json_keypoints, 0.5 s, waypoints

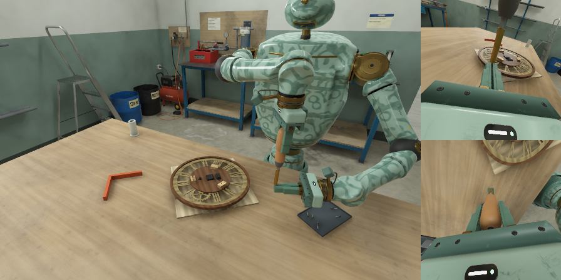R 528 60 257, 0 0 -100, -84 -54 1, 34. L 525 67 97, 35 -93 -8, -94 -35 0, 2. Base. Camera 1099 160 578, -75 -45 -49, -51 86 -1
{"right": {"points": [528.9, 60.6, 377.3, 551.3, 74.6, 257.1, 505.6, 45.5, 257.4]}, "left": {"points": [483.2, 179.0, 106.7, 515.2, 63.2, 97.3, 535.6, 70.9, 97.4]}, "base": [0.0, 0.0, 0.000]}

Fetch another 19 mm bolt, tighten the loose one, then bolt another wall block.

{"right": {"points": [529.3, 60.7, 382.4, 547.6, 72.4, 262.3, 510.2, 48.6, 262.5]}, "left": {"points": [482.7, 179.2, 107.1, 507.7, 60.8, 97.7, 542.2, 73.8, 97.8]}, "base": [0.0, 0.1, 0.000]}
